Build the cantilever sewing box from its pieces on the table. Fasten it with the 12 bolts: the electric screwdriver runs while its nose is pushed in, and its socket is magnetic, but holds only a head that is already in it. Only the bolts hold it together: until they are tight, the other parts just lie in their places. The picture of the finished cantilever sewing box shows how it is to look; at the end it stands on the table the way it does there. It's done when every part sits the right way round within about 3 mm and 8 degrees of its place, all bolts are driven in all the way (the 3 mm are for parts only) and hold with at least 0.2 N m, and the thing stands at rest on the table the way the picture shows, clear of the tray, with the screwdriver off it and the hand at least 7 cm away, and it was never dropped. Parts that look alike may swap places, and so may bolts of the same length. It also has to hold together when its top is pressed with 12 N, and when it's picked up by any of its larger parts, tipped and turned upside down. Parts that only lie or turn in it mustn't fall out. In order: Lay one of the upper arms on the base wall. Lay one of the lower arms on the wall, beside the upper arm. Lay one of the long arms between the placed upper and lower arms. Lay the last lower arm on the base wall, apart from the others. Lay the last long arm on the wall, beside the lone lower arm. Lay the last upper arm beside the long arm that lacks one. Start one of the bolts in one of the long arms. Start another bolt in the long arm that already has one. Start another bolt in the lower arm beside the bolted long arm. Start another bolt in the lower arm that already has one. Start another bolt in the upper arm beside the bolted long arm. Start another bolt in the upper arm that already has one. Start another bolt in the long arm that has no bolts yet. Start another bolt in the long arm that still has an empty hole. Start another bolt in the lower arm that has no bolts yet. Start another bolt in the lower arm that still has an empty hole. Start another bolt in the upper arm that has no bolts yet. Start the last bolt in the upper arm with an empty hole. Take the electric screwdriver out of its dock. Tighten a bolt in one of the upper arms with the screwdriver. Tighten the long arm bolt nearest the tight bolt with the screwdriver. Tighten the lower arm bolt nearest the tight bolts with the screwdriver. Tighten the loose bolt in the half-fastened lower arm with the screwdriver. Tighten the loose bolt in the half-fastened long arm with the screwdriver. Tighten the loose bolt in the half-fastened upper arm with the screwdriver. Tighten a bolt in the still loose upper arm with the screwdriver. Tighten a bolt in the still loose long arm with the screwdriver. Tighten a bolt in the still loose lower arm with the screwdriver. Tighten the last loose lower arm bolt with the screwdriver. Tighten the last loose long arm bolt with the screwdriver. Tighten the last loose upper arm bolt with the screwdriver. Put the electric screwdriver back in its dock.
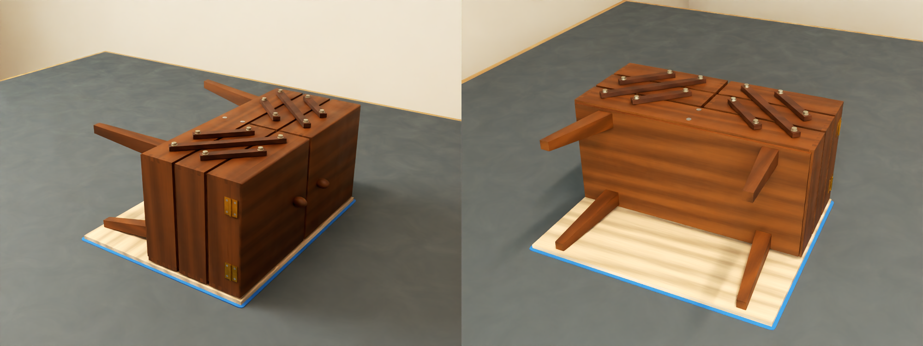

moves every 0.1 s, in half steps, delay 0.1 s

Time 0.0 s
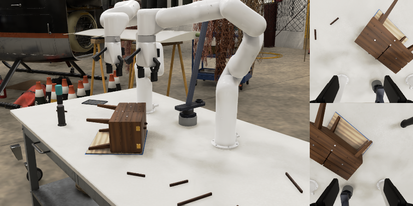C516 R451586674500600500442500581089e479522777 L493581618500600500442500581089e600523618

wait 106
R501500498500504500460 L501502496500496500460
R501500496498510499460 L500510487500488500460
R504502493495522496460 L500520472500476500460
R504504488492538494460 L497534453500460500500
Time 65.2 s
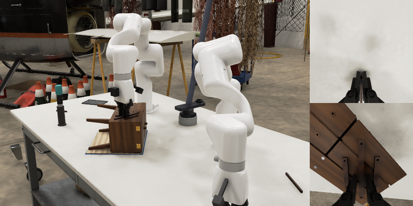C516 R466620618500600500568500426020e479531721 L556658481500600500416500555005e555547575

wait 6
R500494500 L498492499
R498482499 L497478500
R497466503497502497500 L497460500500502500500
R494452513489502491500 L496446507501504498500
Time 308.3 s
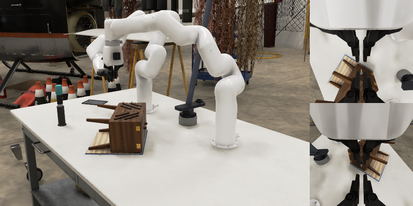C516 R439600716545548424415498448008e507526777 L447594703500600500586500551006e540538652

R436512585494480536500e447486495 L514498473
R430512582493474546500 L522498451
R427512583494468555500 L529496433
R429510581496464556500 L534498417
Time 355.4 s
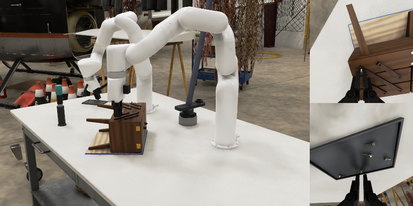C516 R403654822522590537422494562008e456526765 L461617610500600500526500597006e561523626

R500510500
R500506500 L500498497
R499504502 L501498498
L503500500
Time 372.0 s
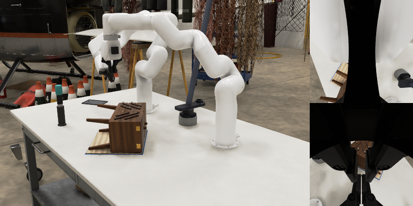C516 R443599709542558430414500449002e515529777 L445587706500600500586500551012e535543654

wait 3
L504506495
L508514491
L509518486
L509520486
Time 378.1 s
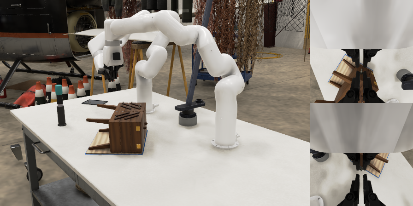C516 R441599713542558430414500449008e514528776 L447594703500600500586500551006e540538651

R452514585510498510500 L507498488
R450526593515496517500 L517500473
R453536596521496522500 L525498448
R456542598525496526500 L534498427
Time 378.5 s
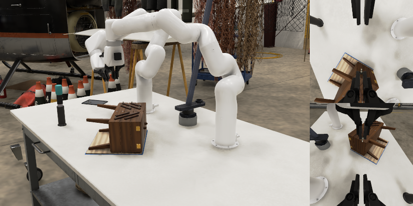C516 R432603730537566434415496448008e508525774 L449594699500600500586500551006e542535649

R456544598527496527500 L541496409
R456544595528496526500 L547496407
R454544594530494527500 L548498400
R453542596530494527500 L546498396
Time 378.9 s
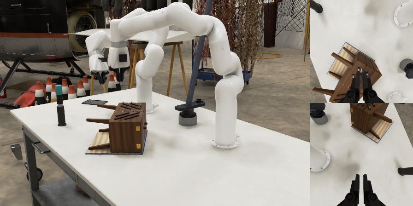C516 R423612750525582449417491444008e507524772 L458594680500600500586500551006e555526639

R451542595530494527500 L545500397498498499500
R451544595530494527500 L546506403498494499500
R454542594528494526500 L543510406500490500500
R456540598530494527500 L543516403500484500500
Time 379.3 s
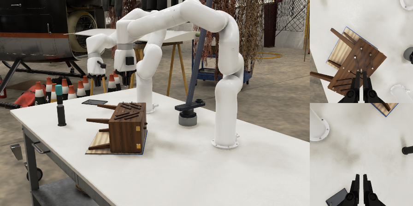C516 R413621770511594467422488438008e503523770 L468594659500600500585500553006e568521630

R454538597531494525500 L541528405500472500500
R453540596531494525500 L544542412498462499500
R452540597531494525500 L538548422498458499500e536500475
R453540601531494525500 L531546440500460500500
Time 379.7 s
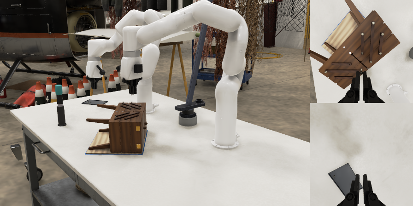C516 R403629791495599487427488433008e497522768 L477601640500600500571500571006e579520624

R456540595531494525500 L519544464500470500500
R455542590531494525500 L512544479500482500500
R458546580528496520500 L506534489
R464548566523496516500 L501522496
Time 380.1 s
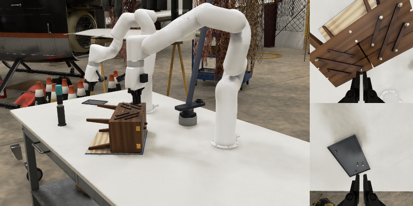C516 R394637810479598507432491427008e484520768 L480610632500600500556500583006e583520621

R477546544516498513500 L498506499499500502500
R492546522509500508500
R498538506 L500500500
R501526498
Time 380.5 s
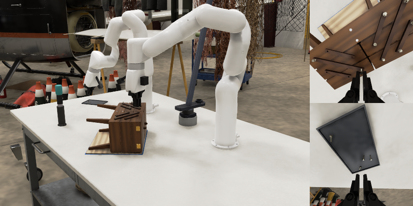C516 R390647818473595515433493426008e467522766 L480612632500600500556500583006e582520621

R500510500
R500504500
hold
hold
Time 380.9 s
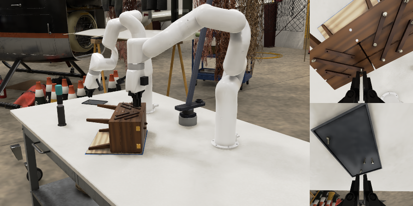C516 R390649818473595515433493426008e463523765 L480612632500600500556500583006e582520621

hold
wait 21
R499502502 L503500500
R493506505503502503500 L508506496
R488512511506506505500 L513510493
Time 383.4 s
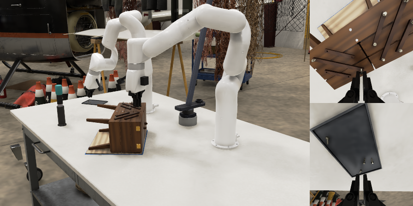C516 R390649818473595516433493426008e463523765 L481612632500600500556500583006e582520621

R485516516509510508500 L516514490
R483516517510512510500 L513512490
R486518514508510509500 L511514493
R490516512506508505500 L504510498
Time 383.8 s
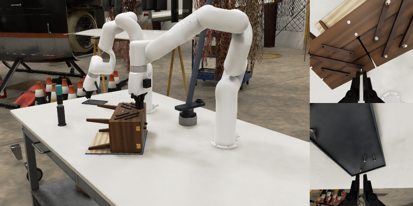C516 R387652821468592523429493430008e457526767 L484615630500600500556500583006e585520621

R492512506505506504500 L499508502
R495510503 L496504502
R500510503 L499504502
R497504503 L499502502
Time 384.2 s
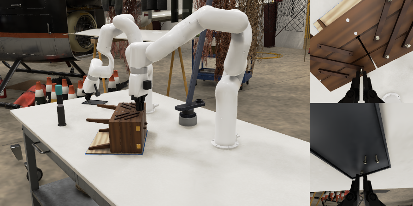C516 R385655823468591527426493433008e453528771 L483616630500600500556500583006e584520621

R500506500 L500502500
L501500498
R500504497
R502504501
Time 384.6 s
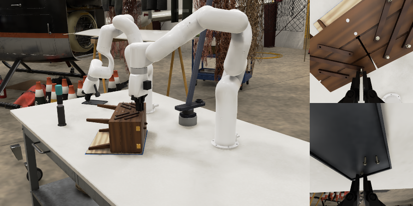C516 R385656823467591527426493433008e452528772 L484617630500600500556501583006e584520621

hold
L499500502
hold
hold
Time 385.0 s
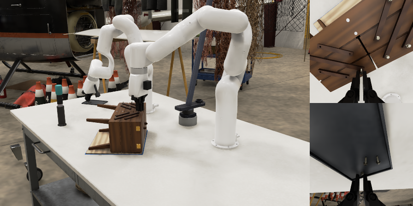C516 R385656823467591527426493433008e452529773 L483617630500600500556500583006e584520621

L500502500
hold
L503504500
hold
L500502500
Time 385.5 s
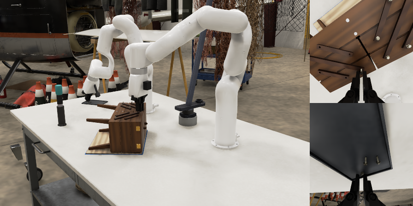C516 R385656823467591527426493433008e452529773 L484617630500600500556500583006e584520621

hold
hold
hold
R501502498500500500492
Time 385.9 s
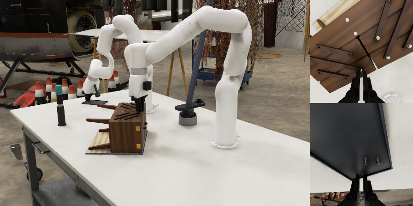C516 R385656823467591527426493433008e452529773 L484617630500600500556500583006e584520621

hold
L500502500
L501504498
hold
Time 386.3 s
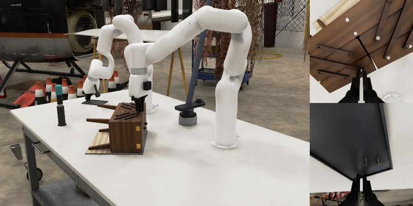C516 R385656823467590527426494433003e452529773 L483617630499600500556501583006e584520621

R498502499
L498500499
L500502500
hold
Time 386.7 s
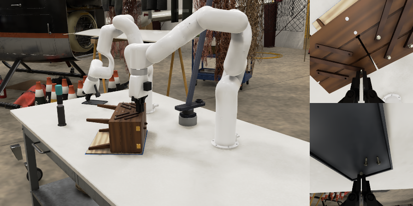C516 R385656823467591527426493433002e452528773 L484618630500600500556500583006e584520621

hold
L499500502
hold
L500500500
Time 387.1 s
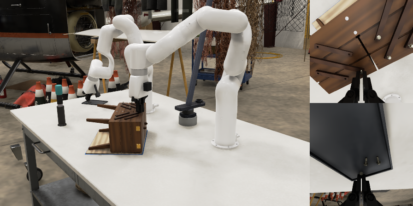C516 R385656823467591527426493433002e452529773 L484618630500600500556500583006e584520621

R500496500 L501500498
R500486500
R499468502 L500500500
R499452502 L499500502
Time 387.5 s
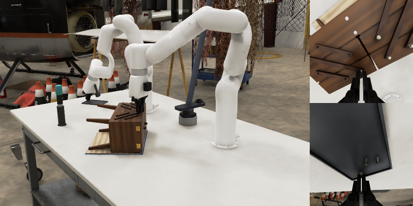C516 R386655823467591527426493433002e453528771 L484618630500600500556501583006e584520621

R502450501 L499502502
R502458501 L501502498
R499472502 L503502497
R500484500 L504502498
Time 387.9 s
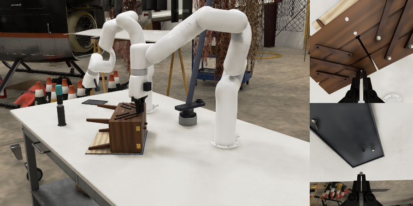C516 R385646823467591526427493433002e459524762 L484618630499600500556501583006e584520621

L502502501
R500496500 L499502502
hold
hold
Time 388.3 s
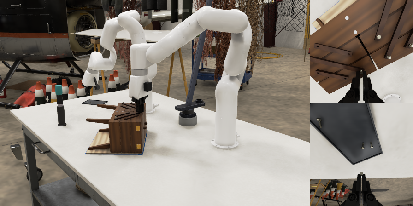C516 R385644823467591527426493433002e461524761 L484618630499600500556501583006e584520621

hold
hold
hold
hold
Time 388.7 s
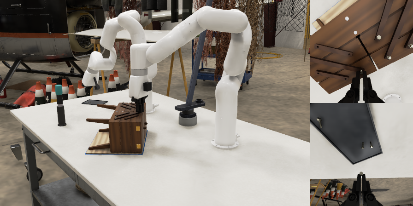C516 R385643823467591527426493433002e461524761 L484618630499600500556501583006e584520621

hold
hold
L501502498
hold
hold
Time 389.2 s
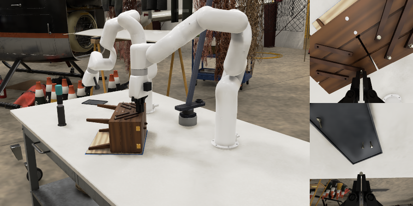C516 R385643823467591527426493433002e461524761 L484618630499600500556501583006e584520621

L500502503
L499502504
L497502503
hold
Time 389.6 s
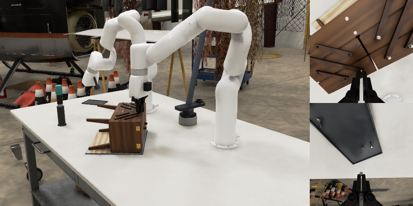C516 R385643823467591527426493433002e461524761 L484618630499600500556501583006e584520621

L501502498
L505502497
L507502498
L506502499
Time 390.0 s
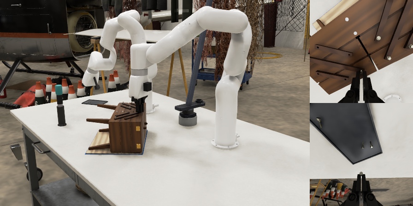C516 R385643823467591527426493433002e461524761 L484618630499600500556501583006e584520621

L503502503
L500502503
hold
L501502498
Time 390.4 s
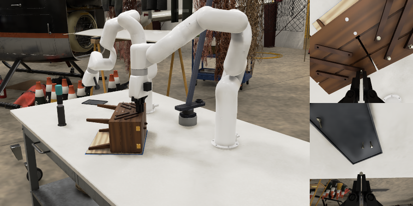C516 R385643823467591527426493433002e461524761 L483618630499600500556501583006e584520621

L504502498
hold
hold
L504504498
hold
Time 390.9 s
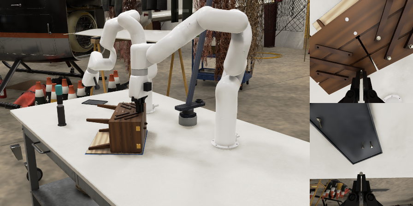C516 R385643823467591527426493433002e461524761 L484618630499600500556501583006e584520621

hold
hold
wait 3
L503504497500510497500
L500506497500534497500
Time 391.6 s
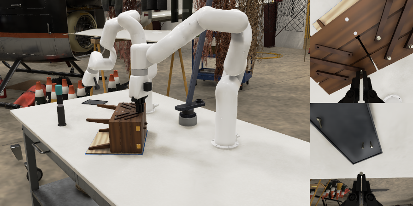C516 R385643823467591527426493433002e461524761 L484618630499600500557501582006e584520621

L497506495500562497500
L495504493498590499500
L494504495498604499500
L491504495498614499500
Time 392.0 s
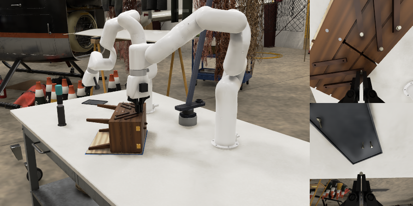C516 R385643823467591527426493433002e461524761 L482618629499600500590501544006e583520621

L490504497500614500500e488500493
L490504500500616500500
L490504502500616500500
L491504505500616500500
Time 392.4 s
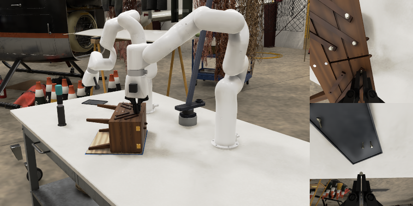C516 R385643823467591527426493433002e461524761 L480618629500600500593500464006e580520620

L491506508500614500500
L494506511499616502500
L498506512500618500500
L500506513502614501500
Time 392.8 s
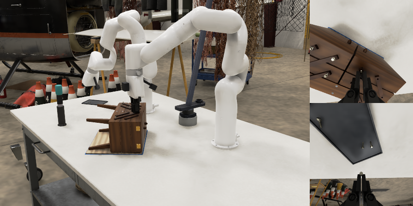C516 R385643823467591527426493433002e461524761 L478618631499600499536500407006e578520621

L500506513501616498500e496500492
L503506513501614498500
L506506512500616500500
L508506509502616501500
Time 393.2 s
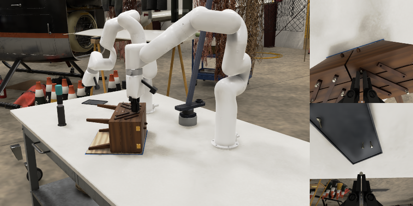C516 R385643823467591527426493433002e461524761 L478618633500600500455500411006e577520619

L509504508501616498500
L511504506501618498500
L513504503501616498500
L514504501501616498500e509502476
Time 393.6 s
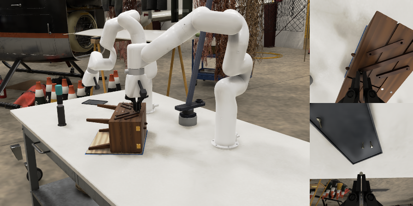C516 R385643823467591527426493433002e461524761 L480618635499600500403499475006e579521618

L514504499501614498500
L515504497501616498500
L511502496498598499500
L507500498498564499500
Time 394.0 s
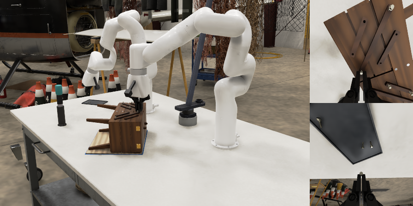C516 R385643823467591527426493433002e461524761 L483618634499600500415499553006e581521613

L503498500500530497500
L500496500501510498500
hold
hold
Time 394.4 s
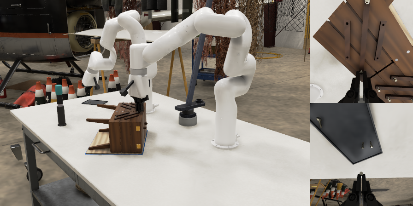C516 R385643823467591527426493433002e461524761 L483618634500600500428500569006e581521612

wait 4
L502498501
L502502501
L503504500500516500500
L504504498501540498500
L505504497501554498500
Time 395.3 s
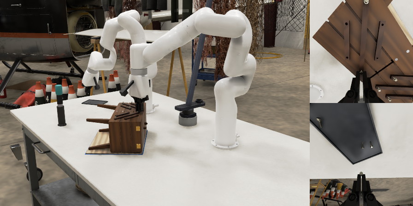C516 R385643823467591527426493433002e461524761 L483619634499600500431500572006e581522611

L504504495500556500500e498504483
L504504495500556500500
L504502495500556500514
L503502497498542499506
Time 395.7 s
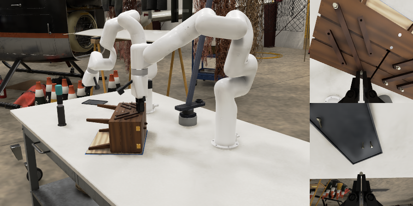C516 R385643823467591527426493433002e461524761 L484619633499600500464500593006e582522608

hold
L497498497500504500500
hold
hold
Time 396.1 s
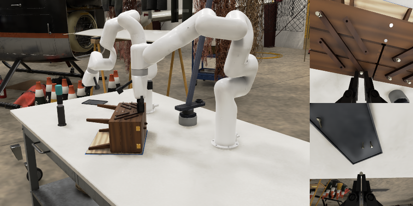C516 R385643823467591527426493433002e461524761 L484619632500600500482500598012e582522607

hold
hold
hold
hold
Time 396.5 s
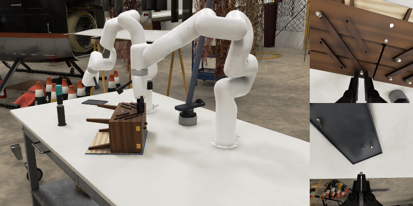C516 R385643823467591527426493433002e461524761 L484619632500600500482500598012e582522607

hold
hold
hold
hold
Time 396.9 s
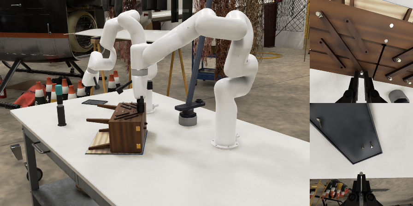C516 R385643823467591527426493433002e461524761 L484619632500600500482500598012e582522607

hold
R498500499 L500496500
R499494489493500496500 L499486502500496500500
R499484473483500489500e520494482 L497474503500488500500
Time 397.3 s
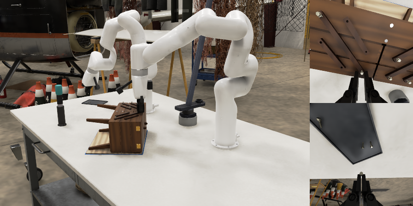C516 R385643823467591527426493433002e461524761 L484619632500600500482500598012e582522607

R497468453470502480500 L495470506500462500500
R499458435460504470500 L492470509500432500500
R504448429452508461500 L494476513500412500500
R509444419447506457500 L493482515500404500500
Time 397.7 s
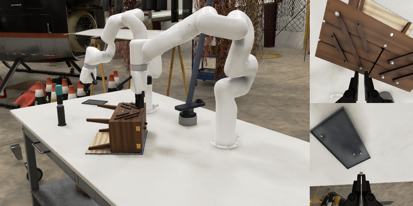C516 R385638814479597509424490435002e468522760 L483613634500600500456500590012e583522608

R506436410446504459500 L492486516500400500500e493496518
R510438402444504457500 L490486518500398500500
R514438398444504457500 L492486516500398500500
R519440397447504457500 L493486518501400498500
